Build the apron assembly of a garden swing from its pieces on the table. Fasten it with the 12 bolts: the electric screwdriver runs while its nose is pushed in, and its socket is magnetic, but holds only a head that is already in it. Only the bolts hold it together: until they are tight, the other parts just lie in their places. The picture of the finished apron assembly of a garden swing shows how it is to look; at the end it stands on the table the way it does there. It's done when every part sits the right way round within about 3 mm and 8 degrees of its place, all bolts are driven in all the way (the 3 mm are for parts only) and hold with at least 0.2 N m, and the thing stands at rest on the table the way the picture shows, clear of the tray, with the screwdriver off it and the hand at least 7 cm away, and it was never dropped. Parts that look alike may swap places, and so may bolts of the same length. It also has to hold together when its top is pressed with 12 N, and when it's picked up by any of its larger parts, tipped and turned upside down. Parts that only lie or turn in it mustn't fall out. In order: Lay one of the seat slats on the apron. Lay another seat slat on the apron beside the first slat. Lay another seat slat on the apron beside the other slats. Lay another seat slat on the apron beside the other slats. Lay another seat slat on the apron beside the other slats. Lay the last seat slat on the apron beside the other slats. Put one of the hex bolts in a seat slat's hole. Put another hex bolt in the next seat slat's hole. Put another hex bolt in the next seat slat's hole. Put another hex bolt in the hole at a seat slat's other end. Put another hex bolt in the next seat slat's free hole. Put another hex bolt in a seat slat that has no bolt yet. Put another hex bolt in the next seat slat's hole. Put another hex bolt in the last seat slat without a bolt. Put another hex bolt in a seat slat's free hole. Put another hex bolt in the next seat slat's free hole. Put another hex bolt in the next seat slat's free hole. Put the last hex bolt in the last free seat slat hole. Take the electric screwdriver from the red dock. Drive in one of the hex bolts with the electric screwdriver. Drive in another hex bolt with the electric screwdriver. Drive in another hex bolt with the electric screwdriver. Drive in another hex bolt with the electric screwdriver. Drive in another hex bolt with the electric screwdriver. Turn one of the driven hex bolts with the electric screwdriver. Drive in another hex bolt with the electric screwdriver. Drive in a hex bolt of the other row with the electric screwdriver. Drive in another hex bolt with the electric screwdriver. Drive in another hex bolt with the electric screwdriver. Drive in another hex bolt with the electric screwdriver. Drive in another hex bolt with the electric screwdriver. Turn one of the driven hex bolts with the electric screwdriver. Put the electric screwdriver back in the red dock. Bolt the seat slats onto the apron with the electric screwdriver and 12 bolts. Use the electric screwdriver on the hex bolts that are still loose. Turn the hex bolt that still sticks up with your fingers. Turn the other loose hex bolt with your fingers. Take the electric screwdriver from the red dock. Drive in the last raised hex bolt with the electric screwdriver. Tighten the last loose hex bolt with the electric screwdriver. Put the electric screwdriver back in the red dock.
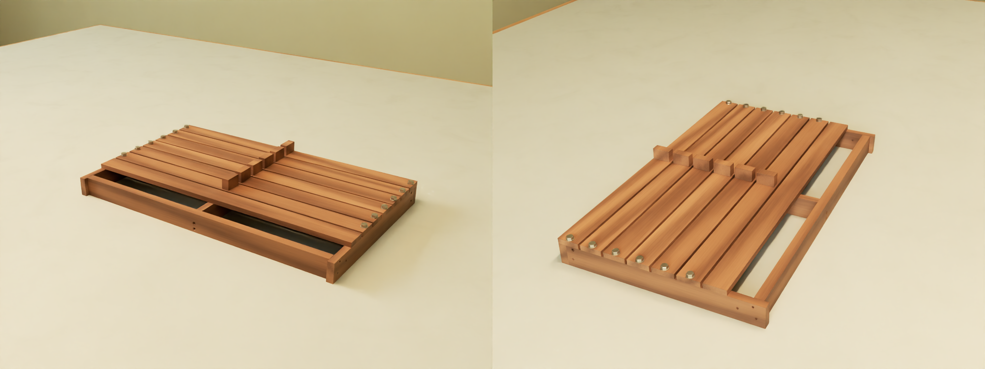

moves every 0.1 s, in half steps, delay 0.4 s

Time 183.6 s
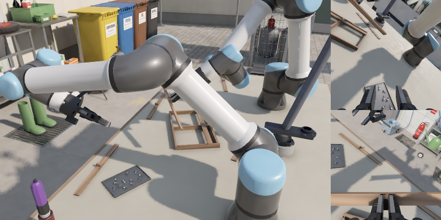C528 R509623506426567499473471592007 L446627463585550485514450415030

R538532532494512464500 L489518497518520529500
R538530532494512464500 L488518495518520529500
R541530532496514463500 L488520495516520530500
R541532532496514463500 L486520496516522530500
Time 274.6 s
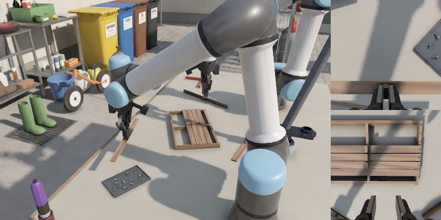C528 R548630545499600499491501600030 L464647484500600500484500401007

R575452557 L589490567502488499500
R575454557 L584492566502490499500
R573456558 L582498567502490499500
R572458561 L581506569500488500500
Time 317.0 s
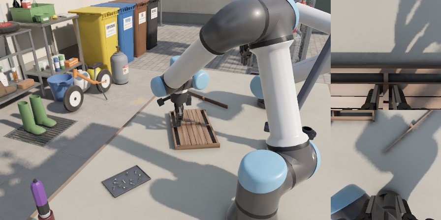C528 R595610583501600500491500600030 L513663526501600499492501600020

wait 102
L500498500
L502482499
L503462501
L506444515501496497500
L514436533500490491500
L524446556501482486500
L533468573503476480510
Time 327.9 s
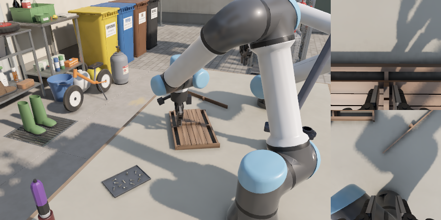C528 R595610583501600500491500600030 L514659526500600500492500600020

L536484583505474477500
L535488585507474476500
L532490587508474477500
L531490590508474477500
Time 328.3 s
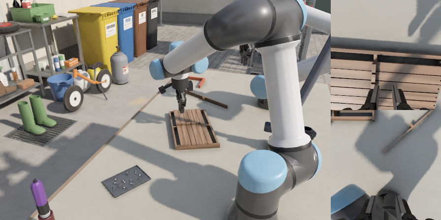C528 R595610583501600500491500600030 L518648537510600501480501598020

L532490587511474478500
L532492587513472477500
L532496587514472479500
L531500590514474481500
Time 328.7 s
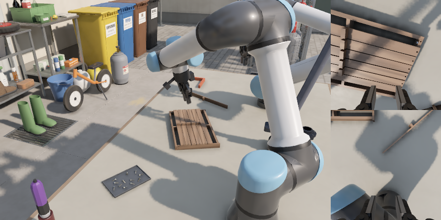C528 R595610583501600500491500600030 L526645555525596509461501592030

L534506591516474480500
L533510589517472481500
L530524579515476485500
L527542563514482488500
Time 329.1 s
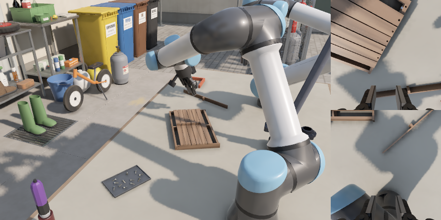C528 R595610583501600500491500600030 L533644574535591523444501583030

L524550544510488492500
L519544526
L512528514504498498500
L505512504
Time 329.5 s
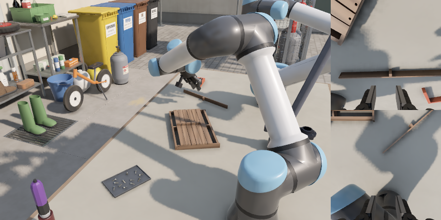C528 R595610583501600500491500600030 L539649591540584537431501572030

hold
hold
hold
hold
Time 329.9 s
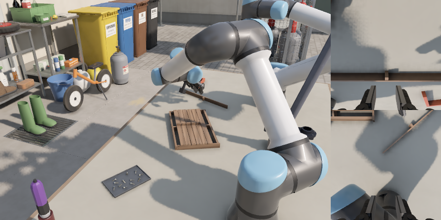C528 R595610583501600500491500600030 L542655595541582540429501570030

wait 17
L500500500500500500494
L505510504
L511524512
L516534516
L515534515
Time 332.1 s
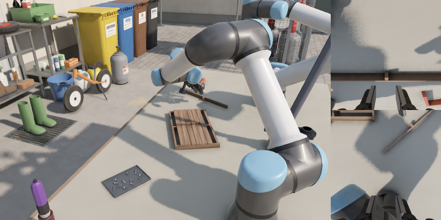C528 R595610583501600500491500600030 L542655595541582540429500570027

L512530514
L511526512
L511524512
L510520510
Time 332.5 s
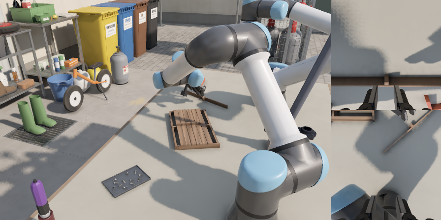C528 R595610583501600500491500600030 L545661598541582540429501571024

L507516508
L506512506500500500476
hold
hold
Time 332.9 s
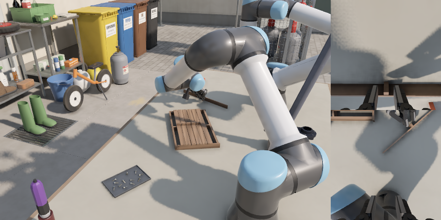C528 R595610583501600500491500600030 L547667600541582540429501571024

hold
hold
hold
hold
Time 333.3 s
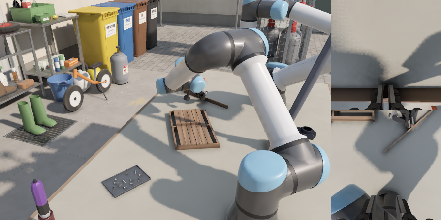C528 R595610583501600500491500600030 L548668601541582540429501571007

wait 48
L500490500
L499466498
L493446492499494503500
L484438479493484508500
L479448470487478509500
L480464468485474510500
L482482467483470511500
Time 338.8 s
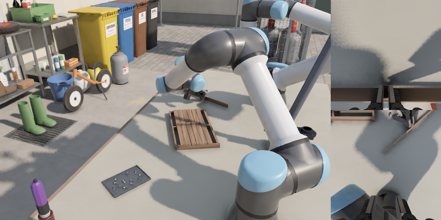C528 R595610583501600500491500600030 L548663601540582541429500570007

L482488467482468512500
L481490465481468511500
L480490468481470511500
L481490469480470509500
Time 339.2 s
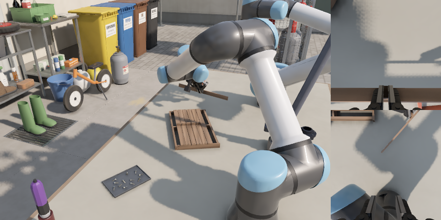C528 R595610583501600500491501600030 L544654595527588539417500556007

L483492468479468507500
L482494467479468507500
L482496467478470505500
L482494467479470503500
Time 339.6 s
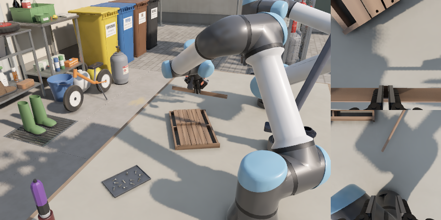C528 R595610583501600500491500600030 L539651587512594532407500536007

L482494467479470503500
L482494467478470501500
L482494467479468500500
L480494468478468498500
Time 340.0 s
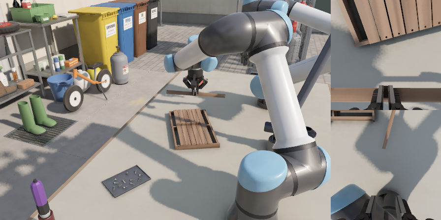C528 R595610583501600500491500600030 L535650580503598519401500513007

L481494465480470497500
L481496465479470495500
L483496466479470495500
L484496467480470493500
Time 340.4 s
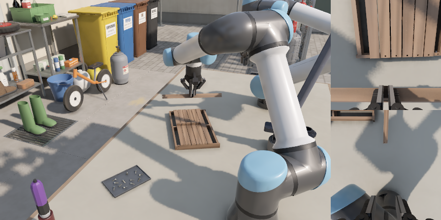C528 R595610583501600500491500600030 L531649573500600504401500489007

L484494467482470492500
L483496466481468490500
L483496466481470490500
L482496467483470489500
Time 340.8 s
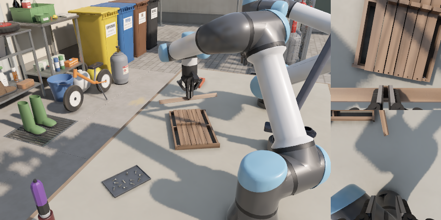C528 R595610583501600500491500600030 L527648565504599489406500467007

L480496468484468488500
L483496468483470486500
L484498467483470486500
L485498469485470485500
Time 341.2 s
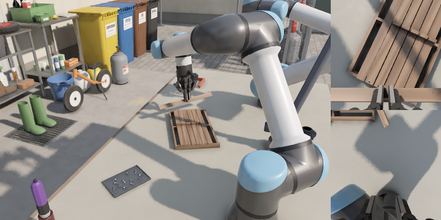C528 R595610583501600500491500600030 L524646558514596478416500446007

L484496470487470484500
L483494468488468482500
L483496466488468482500
L483498466489470481500
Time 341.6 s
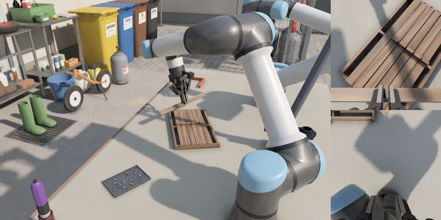C528 R595610583501600500491500600030 L520646551529592472431500428007

L482498467492470481500
L480496468492468481500
L483498468492470481500
L483500468494470481500
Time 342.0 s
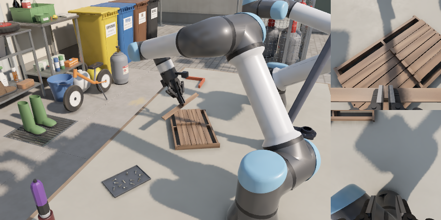C528 R595610583501600500491500600030 L517645544547584473450500414007

L483502468496470480500
L481502469496470480500
L482506467497470479500
L482514467498470480500
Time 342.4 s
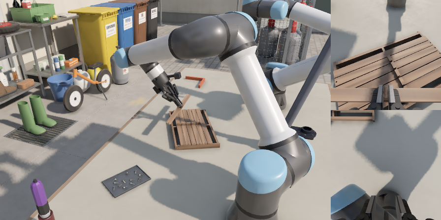C528 R595610583501600500491501600030 L513644536563575481471500404007

L479526466499470482500
L480538472501476486500
L489544483501486490500
L496538493
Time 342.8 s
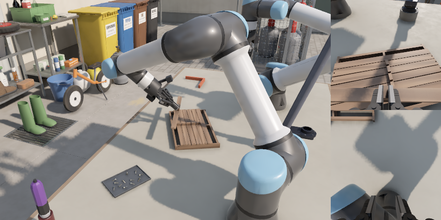C528 R595610583500600500491501600030 L509646529577564495493500400007

L499520498
hold
hold
hold
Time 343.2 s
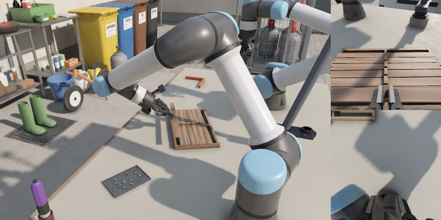C528 R595610583501600500491500600030 L506654525583556507508500400007

hold
hold
hold
hold
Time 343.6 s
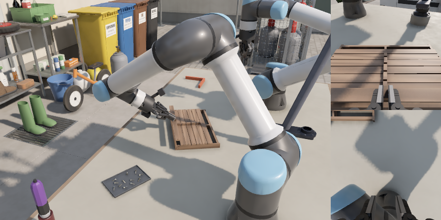C528 R595610583501600500491500600030 L506655525582557507508500400007

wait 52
L501506502
L499514503
L498518501501498502500
L498518501
L500516500
L500512500
L500506500
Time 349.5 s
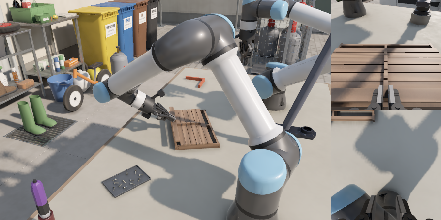C528 R595610583501600500491500600030 L505658525582557507509500400007

hold
hold
hold
hold
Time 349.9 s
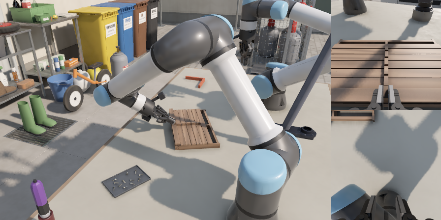C528 R595610583501600500491500600030 L505660525582557508509501400007

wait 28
L500504500
L500508500
L500508500
L500504500
L500502500
L500502500500500500514
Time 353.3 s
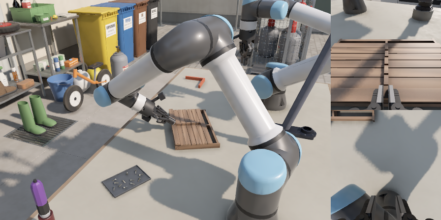C528 R595610583501600500491500600030 L505661525582557508509501400007

L500502500500500500513
hold
hold
hold
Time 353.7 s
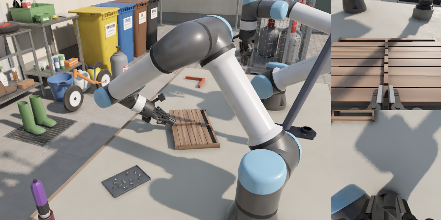C528 R595610583501600500491500600030 L505662525582557508509501400012

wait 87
L500498500
L492478498
L481456494
L467442477500502504500
L461446453499502510500
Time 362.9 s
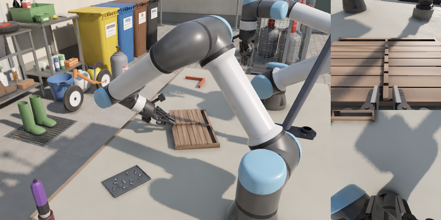C528 R595610583501600500491500600030 L505662525582557508509501400020

L453456430499504514500
L449472416498506517540
L446482413498508522540
L445486412496508523540
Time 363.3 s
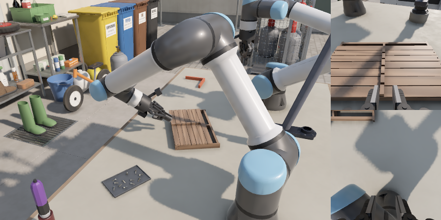C528 R595610583501600500491500600030 L499651520579560507508501400020

L445488407496508523527
L444492403498508522500
L448496405499508523500
L451500411499508523500
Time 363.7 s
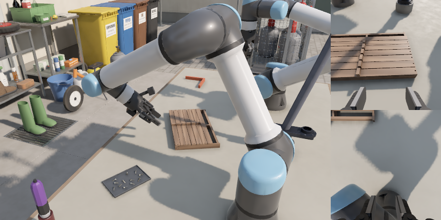C528 R595610583501600500491501600030 L488646501570571503504501400061

L449500412499508523500
L447500411499508523500
L444498410499508523500
L447500411499508523500
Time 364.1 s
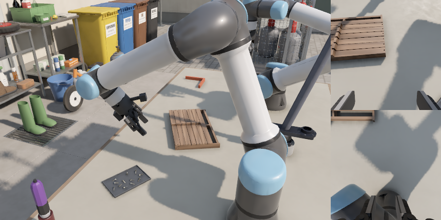C528 R595610583501600499491501600030 L476645481558582500499501400085

L446506409499508523500
L446512413499506523500
L452524421499506519500
L461534433499504514500
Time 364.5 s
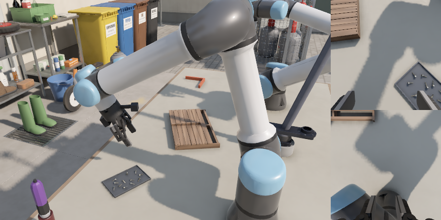C528 R595610583501600500491501600030 L465645462544590498493501400085

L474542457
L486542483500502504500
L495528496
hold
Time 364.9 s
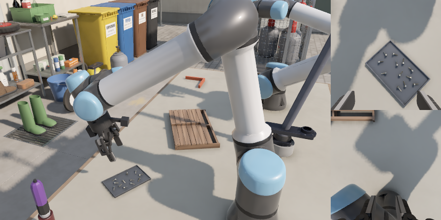C528 R595610583501600500491501600030 L455649445532595497490501401085

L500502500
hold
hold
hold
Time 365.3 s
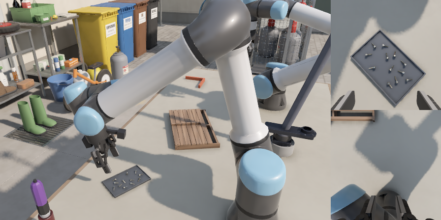C528 R595610583501600500491500600030 L453655442530595497489501401085

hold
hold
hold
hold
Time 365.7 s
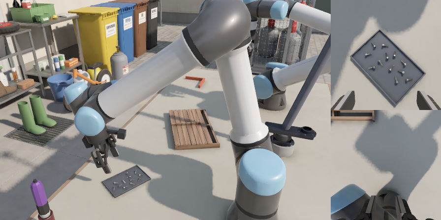C528 R595610583501600500491500600030 L453655442530595497489501401085

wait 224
L500494500
L502480499498504496500
L504470500497508490460
L508478498497514481460
L511492494495520475460
L513504495494522472471
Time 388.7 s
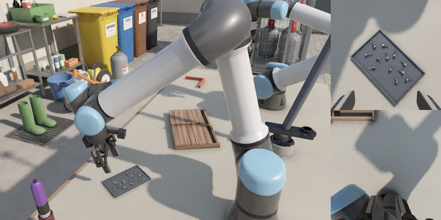C528 R595610583501600500491500600030 L453653442531595496488500401085

L511510496492522473500
L511514496492522473500
L511514496490522474500
L512514498489522472500
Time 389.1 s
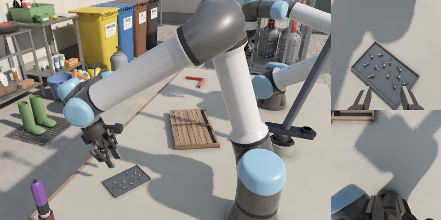C528 R595610583501600500491500600030 L455651441544589488475500403020

L511514499487522473500
L508514498487522475500
L508514498487522475500
L507514496485522476500
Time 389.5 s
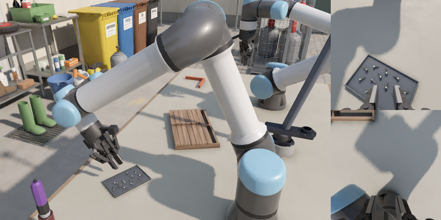C528 R595610583501600500491500600030 L458654441558577474459500409022

L505514497483522477500
L504516498483522477500
L501520497484520479500
L499528498489512488500
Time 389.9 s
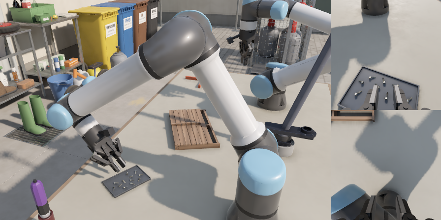C528 R595610583501600500491500600030 L459657440565563457444500417022

L498530501494506494500
L501518502
hold
L500500500
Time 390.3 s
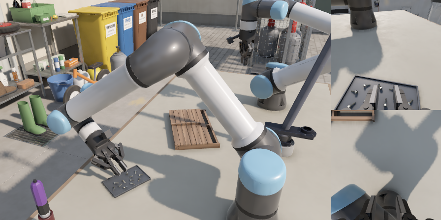C528 R595610583501600500491500600030 L460661439566548442434500425022

hold
hold
hold
hold
